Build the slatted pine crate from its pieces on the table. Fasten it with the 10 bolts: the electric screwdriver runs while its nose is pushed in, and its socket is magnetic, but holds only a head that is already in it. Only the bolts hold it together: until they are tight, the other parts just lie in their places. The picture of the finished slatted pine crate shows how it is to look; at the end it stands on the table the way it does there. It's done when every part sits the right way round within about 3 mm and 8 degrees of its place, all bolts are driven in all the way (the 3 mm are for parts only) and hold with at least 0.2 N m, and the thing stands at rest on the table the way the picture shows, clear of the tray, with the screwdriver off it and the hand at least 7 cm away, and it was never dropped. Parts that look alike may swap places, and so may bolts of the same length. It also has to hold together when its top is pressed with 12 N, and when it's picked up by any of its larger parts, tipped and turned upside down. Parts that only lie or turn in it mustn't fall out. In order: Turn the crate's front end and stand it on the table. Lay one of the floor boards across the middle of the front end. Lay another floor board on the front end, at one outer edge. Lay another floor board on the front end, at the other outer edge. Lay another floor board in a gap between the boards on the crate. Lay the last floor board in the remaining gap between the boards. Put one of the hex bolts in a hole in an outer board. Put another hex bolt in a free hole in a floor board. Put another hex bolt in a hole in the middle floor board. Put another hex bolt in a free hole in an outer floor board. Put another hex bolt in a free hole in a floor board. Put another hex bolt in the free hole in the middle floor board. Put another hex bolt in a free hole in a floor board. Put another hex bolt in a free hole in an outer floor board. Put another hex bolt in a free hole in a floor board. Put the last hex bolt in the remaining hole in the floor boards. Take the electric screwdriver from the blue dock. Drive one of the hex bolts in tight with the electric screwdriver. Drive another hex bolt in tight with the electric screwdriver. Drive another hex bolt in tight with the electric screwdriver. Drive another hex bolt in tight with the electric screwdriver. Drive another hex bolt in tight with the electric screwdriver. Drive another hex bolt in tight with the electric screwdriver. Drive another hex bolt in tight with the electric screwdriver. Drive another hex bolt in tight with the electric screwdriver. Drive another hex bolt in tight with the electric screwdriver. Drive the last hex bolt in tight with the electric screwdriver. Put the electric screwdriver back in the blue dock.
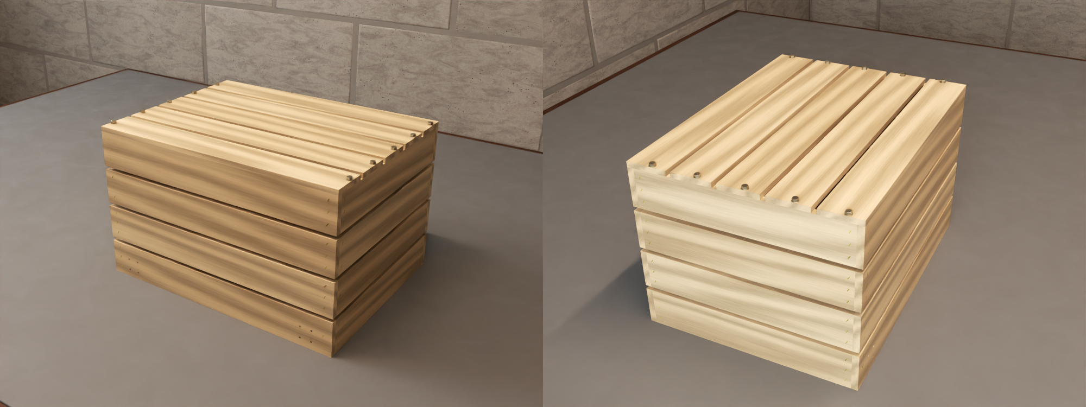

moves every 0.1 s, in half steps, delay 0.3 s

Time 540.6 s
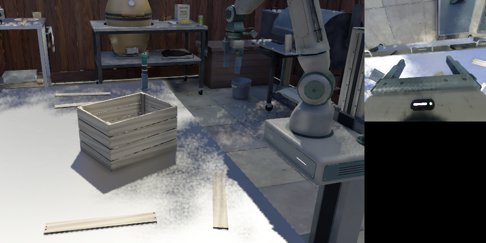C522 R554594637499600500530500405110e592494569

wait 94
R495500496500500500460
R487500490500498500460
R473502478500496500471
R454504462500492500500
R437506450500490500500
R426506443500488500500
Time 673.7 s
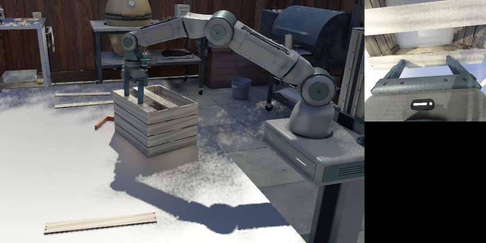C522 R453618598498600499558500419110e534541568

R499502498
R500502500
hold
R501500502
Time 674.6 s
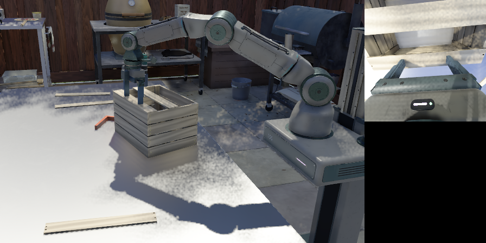C522 R453617598499600499558500419110e534541568

R498490501
R498494501
R500498500
hold
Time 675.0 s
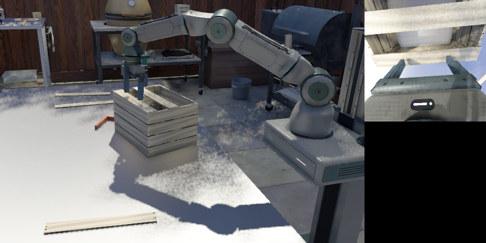C522 R453613598499600498558499419110e535539568

hold
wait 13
R500504500
R500510500
R500516500
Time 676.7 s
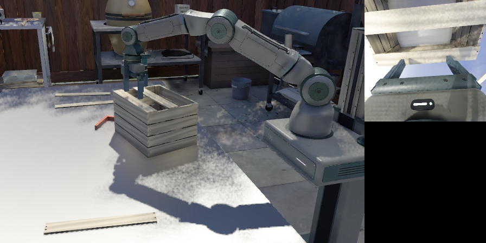C522 R453613598499600498558499419110e535540568

R502520499
R502518499
R502512499
R500508500
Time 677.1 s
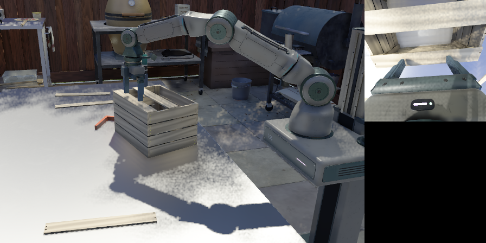C522 R453615598499600498558499419110e535540568

R501506502
R500504500
hold
hold
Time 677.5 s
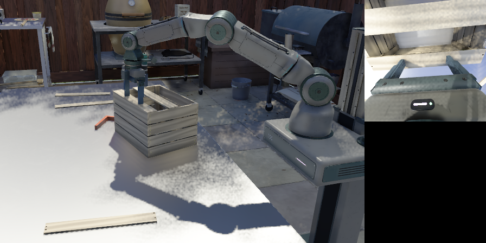C522 R453618598499600499558500419109e534541568

R499504498
R497504500
hold
R496504501
R496504498
R498504497
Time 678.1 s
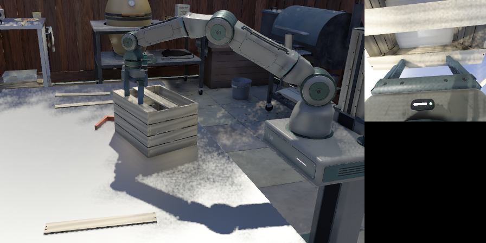C522 R453618598499600499558500419109e534541568

R501504494
R502504496
R504504499
hold
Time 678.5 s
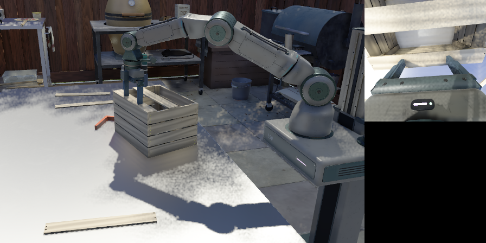C522 R453618598499600499558500419110e534541568

R502504503
hold
R500504503
R498504501
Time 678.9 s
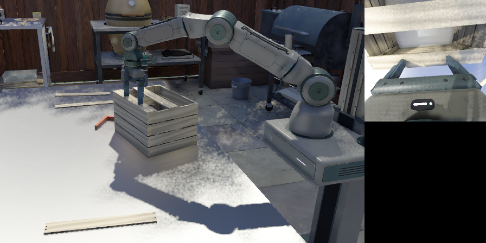C522 R453618598498600499558500419110e534540568

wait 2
R500502500
R502502499
R503502500
hold
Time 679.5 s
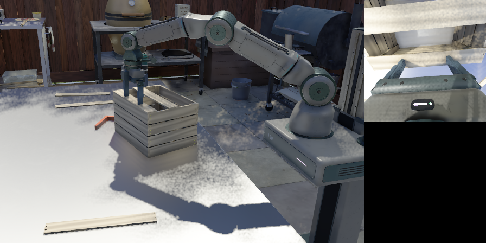C522 R453618598499600499558500419109e534541568

R502502503
hold
R501502502
R500498500
R500492500
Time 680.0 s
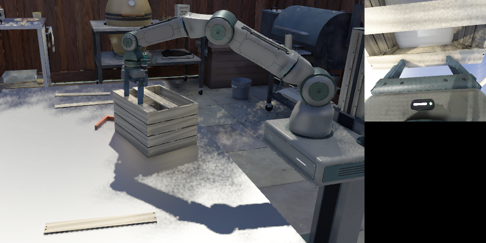C522 R453618598498600499559500419110e535540568

R500484500
R502478499
R500480500
R500486500
R500492500
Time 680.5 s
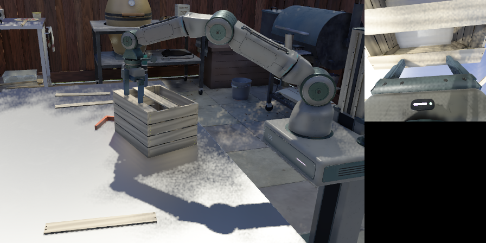C522 R453617598499600499558500419110e535540568

hold
hold
R500498500
hold
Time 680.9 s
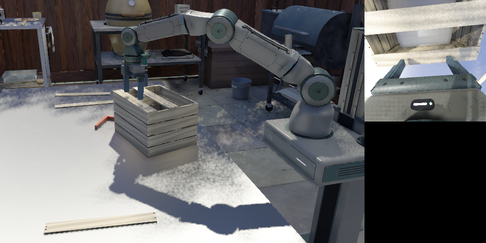C522 R453613598499600498558499419110e535539568

hold
hold
hold
hold
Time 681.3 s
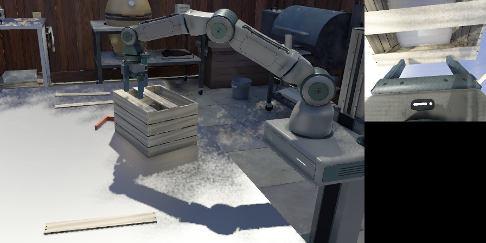C522 R453613598499600498558499419110e535539568

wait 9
R500504500
R500512500
R500520500
R500522500e494504492
R502518499
R502512499
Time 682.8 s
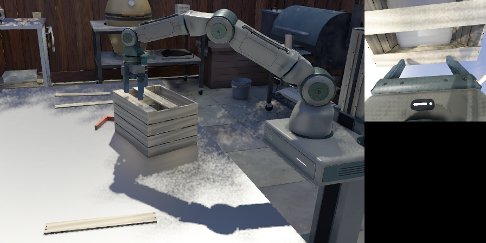C522 R453614598499600499558499419110e535540568

R501508502
R500504503
hold
hold
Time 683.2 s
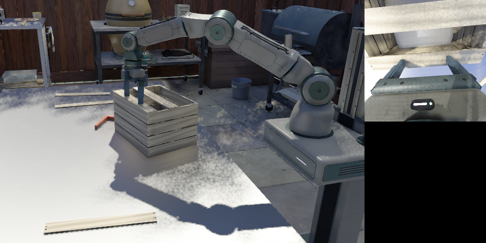C522 R453618598499600499558500419109e534540567

R498504501
R497504502
hold
R497504502
hold
R497504500
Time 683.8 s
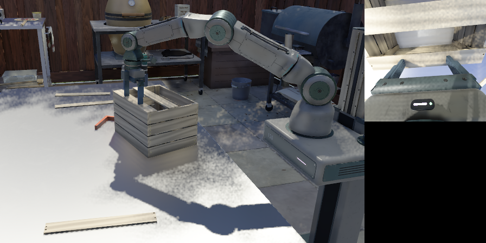C522 R453618598498600499558500419109e534541567

R498504497
R502504496
hold
R503504498
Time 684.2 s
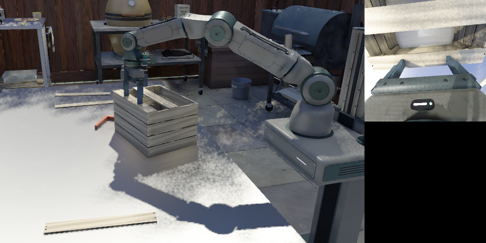C522 R453618598499600499558500419109e534541568

R504504499
R502504503
hold
R498504504
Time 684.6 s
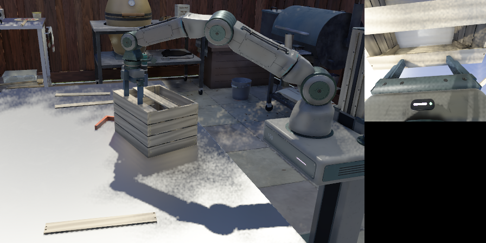C522 R453618598498600499558500419110e534541567

R498504501
R497504500
R500504497
hold
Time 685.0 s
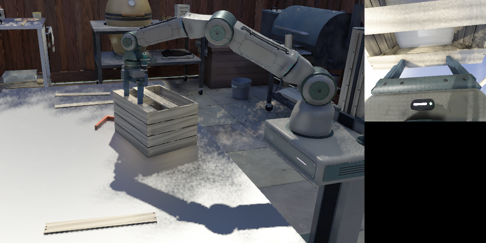C522 R453618598498600499558500419109e534541568

hold
R502504499
hold
R503504500
hold
R500502500
R500498500
R500492500
R502484499
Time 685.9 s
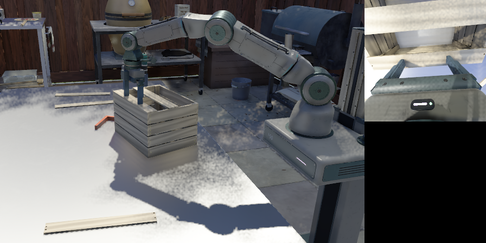C522 R453618598498600499558500419110e534541567

R502480499
R499482498
R500486500
R500490500
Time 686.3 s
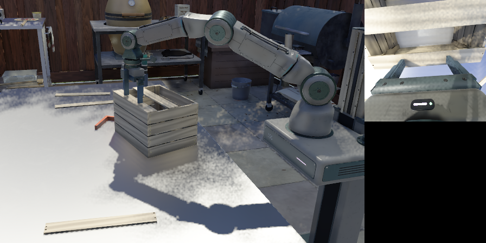C522 R453616598499600499558500419110e534540568

hold
R500498500
hold
hold
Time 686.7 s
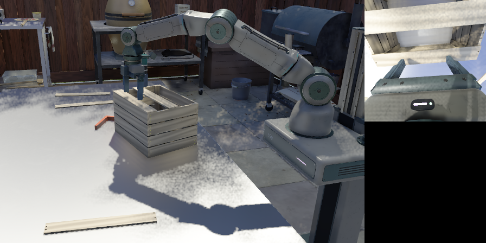C522 R453613598499600498558499419110e535540568

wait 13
R500502500
R500510500
R500516500
R501518502
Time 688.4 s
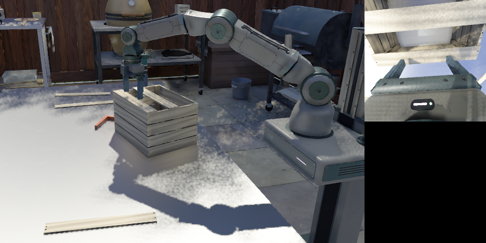C522 R453613598499600498558499419110e535539568

R503516500
R503512500
R500510500
hold
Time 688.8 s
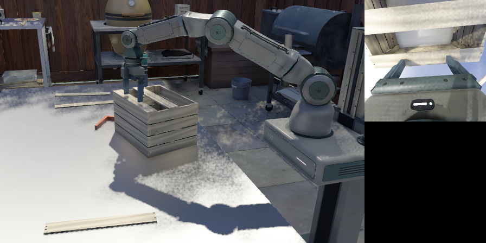C522 R453616598499600499558499419110e534540568

R500504500
hold
hold
hold
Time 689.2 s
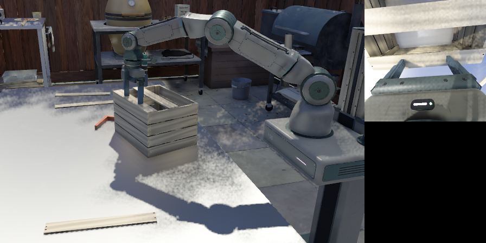C522 R453618598499600499558500419110e534540568

R500502500
R498502501
hold
R497502500
R499502498
R502502496
hold
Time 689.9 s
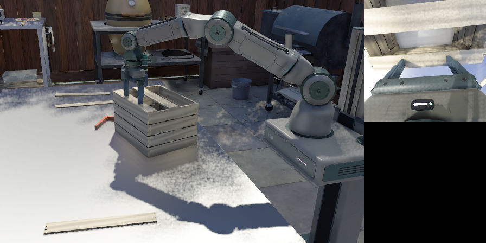C522 R453618598499600499558500419109e534541568

R503502498
R503502500
R502502503
R501502504
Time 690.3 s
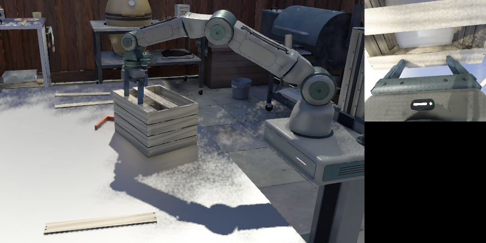C522 R453618598498600499558500419110e534540567

R500502503
R498502501
hold
R499502498
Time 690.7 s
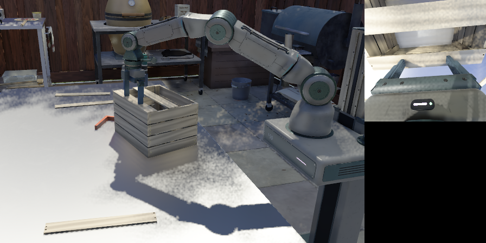C522 R453618598498600499559500419109e534540568

hold
R502502499
hold
hold
hold
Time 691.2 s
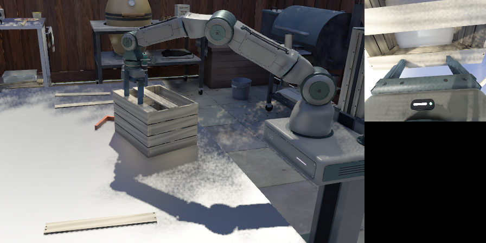C522 R453618598499600499558500419110e534540568

hold
R500504500
R500500500
R500492500
R500484500
R500480500
R500482500
R500486500
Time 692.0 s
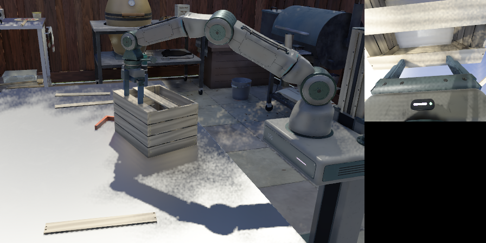C522 R453617598499600499558500419110e534540568

R500490500
R500494500
R500496500
hold
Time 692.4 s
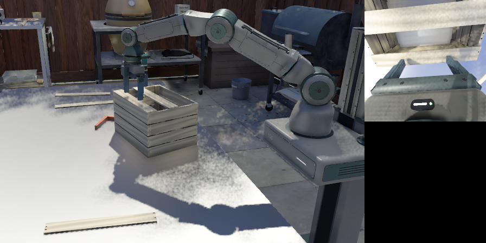C522 R453614598499600499558499419110e535539568

hold
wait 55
R500490500
R500476500500500500460
R500464500
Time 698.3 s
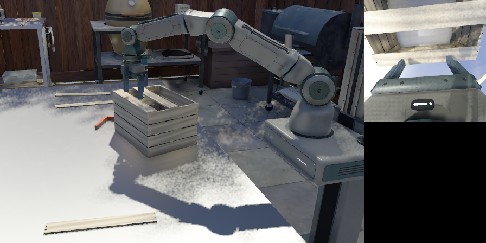C522 R453613598499600498558499419110e535539568

R502462499
R503478488500502500500
R505496471
R506512445500504500500
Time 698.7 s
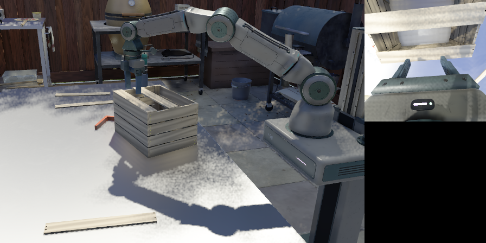C522 R453607598499600498558500419070e535538568

R507518424500506500500
R510524407502508499500
R512526400502510499500
R514528399500510500500
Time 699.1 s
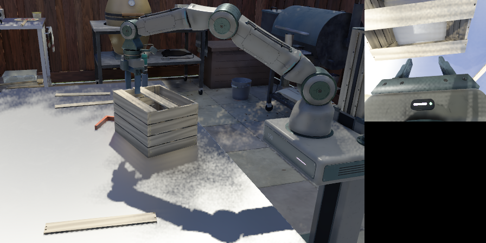C522 R454607589499600498556499417070e537535564

R515526401500508500500
R516526399500508500500
R517526397500508500500e510494440
R516524395499510498500
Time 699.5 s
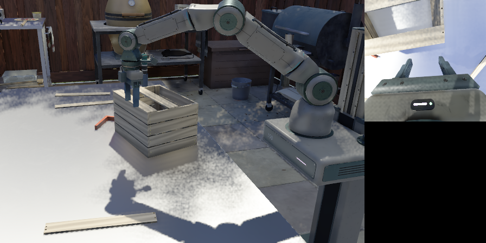C522 R456612571499600499551500414070e539530552

R514524396499510498500
R512526400500508500500
R510528402500508500500
R511530399500508500500
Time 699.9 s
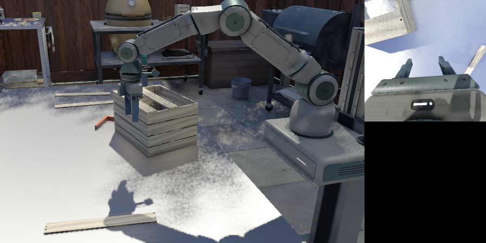C522 R459618545500600499544499410070e541529540

R511534399500508500500
R512534397500510500500
R512532397500510500500
R514534399500508500500
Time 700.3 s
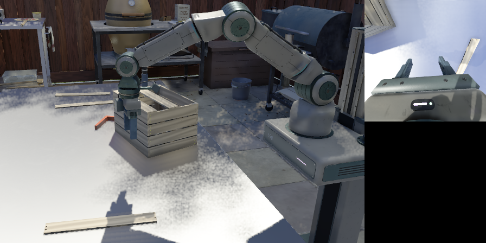C522 R461625524500600499538499408070e542531529

R514534399498508501500
R514536396498510501500
R516536395500510500500e506546442
R514538396500508500500
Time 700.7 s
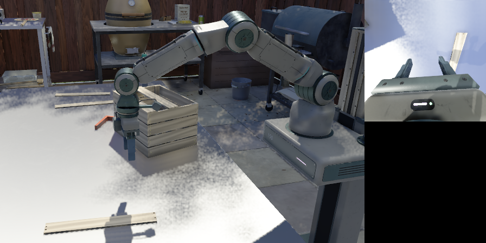C522 R463632502500600500532500405070e542537518

R513540402500508500500
R510538417500508500500
R506536432500506500500
R503532458
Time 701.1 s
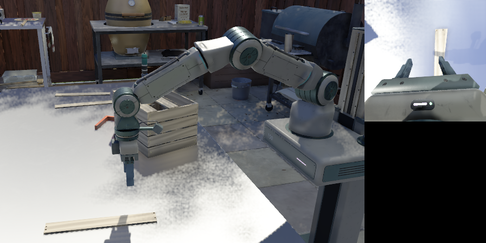C522 R466639482500600499526499403070e543546506

R501530482
R499524496
R500516500
R500510500
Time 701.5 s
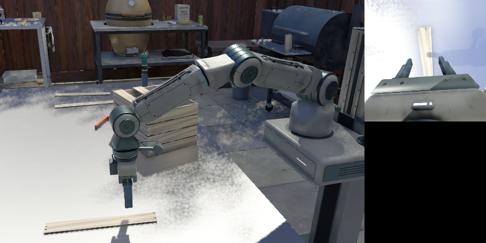C522 R467648467501600500522500402070e543557499

R500506500
hold
hold
hold
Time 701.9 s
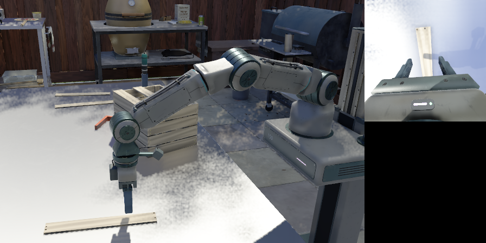C522 R467651467500600499522499402070e542560499

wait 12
R500502500500500500492
R498510501
R498522501
R496540501498500501500
R494550499
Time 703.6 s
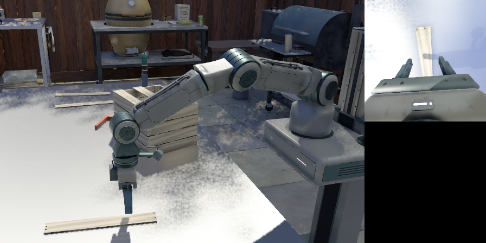C522 R467651466500600499522499402063e542560499

R496546498
R498534497
R499522498
R499514498
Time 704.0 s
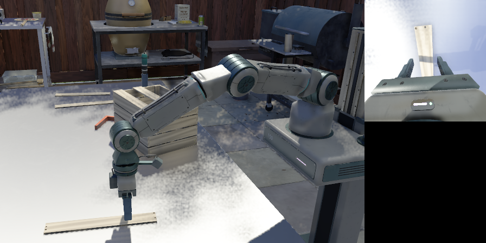C522 R466659467500600499522499402062e540565499

R500508500
R500506500
R500504500500500500460
R500504500500500500460
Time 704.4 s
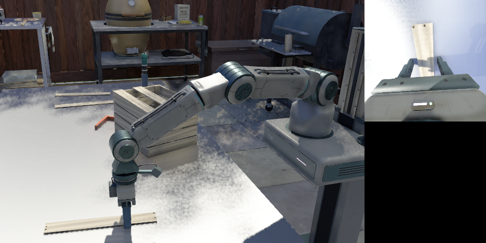C522 R466665466500600499522499402062e539569499

R500504500499500498460
R500502497499500498490
R500504497500500500490
R500504497498500501490
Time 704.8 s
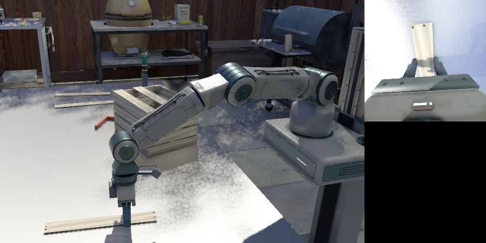C522 R466665467500600499522499402042e539570499

hold
hold
hold
hold
